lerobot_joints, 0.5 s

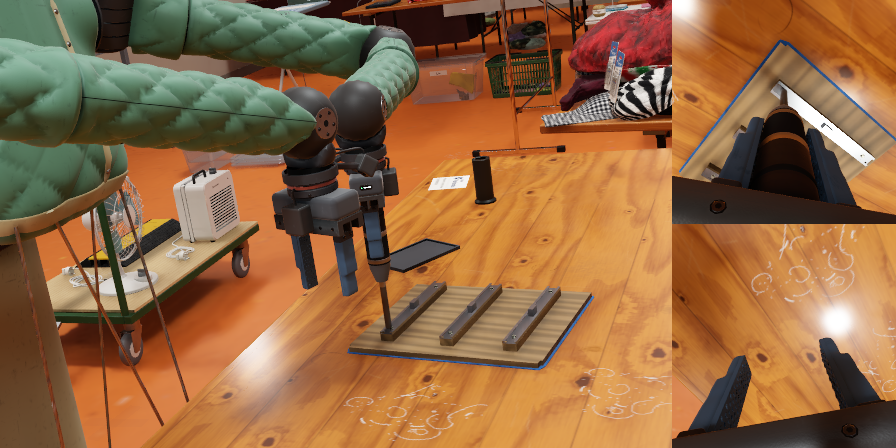R joints 96 48 -113 119 -96 72 0, 659 -192 201, 0 0 -100, 94 -34 0, 60. L joints 67 37 -84 117 71 -91 -81, 627 55 162, -1 0 -100, -34 94 0, 35. Torso joints 759. Camera 1191 -1274 635, -41 87 -29, 91 38 -15
{"right_j1.pos": 96.0, "right_j2.pos": 48.3, "right_j3.pos": -113.0, "right_j4.pos": 118.6, "right_j5.pos": -96.1, "right_j6.pos": 71.5, "right_j7.pos": 0.3, "right_grip.pos": 54, "left_j1.pos": 67.3, "left_j2.pos": 37.2, "left_j3.pos": -83.9, "left_j4.pos": 117.2, "left_j5.pos": 70.6, "left_j6.pos": -91.1, "left_j7.pos": -80.9, "left_grip.pos": 32, "t1.pos": 758.7}

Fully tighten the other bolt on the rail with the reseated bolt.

{"right_j1.pos": 96.1, "right_j2.pos": 48.3, "right_j3.pos": -113.0, "right_j4.pos": 118.6, "right_j5.pos": -96.1, "right_j6.pos": 71.6, "right_j7.pos": 0.3, "right_grip.pos": 54, "left_j1.pos": 67.1, "left_j2.pos": 37.2, "left_j3.pos": -84.3, "left_j4.pos": 117.2, "left_j5.pos": 69.5, "left_j6.pos": -90.8, "left_j7.pos": -80.8, "left_grip.pos": 0, "t1.pos": 758.3}
